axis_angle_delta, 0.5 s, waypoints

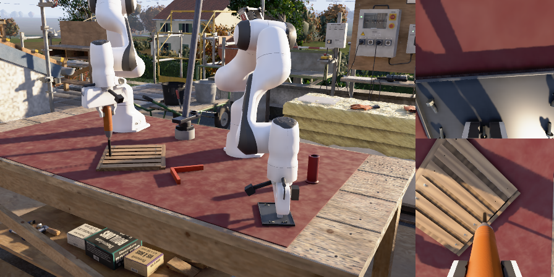R 469 -43 967, 0 5 -100, 99 -17 -1, 34. L 536 750 776, 1 0 -100, -88 -47 -1, 10. Camera 1625 1195 1341, -80 -52 -28, -55 84 1

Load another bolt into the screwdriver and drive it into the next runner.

right position: -0.1 -0.1 -0.5; rotation: 0.10 -0.99 -0.12 0.2; gripper: 2.5
